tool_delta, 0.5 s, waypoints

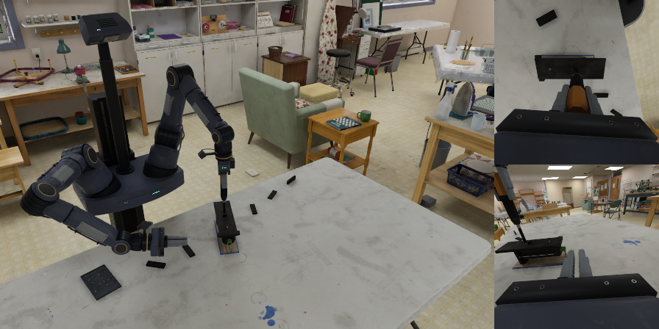R -230 942 1061, 98 12 18, 18 1 -98, 7. L -89 828 1293, -1 100 1, -11 -1 99, 28. Base. Camera 1081, 1 50 87, 100 -1 0

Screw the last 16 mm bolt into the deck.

R500500500501500499501 L499500505500500500472 B500499500
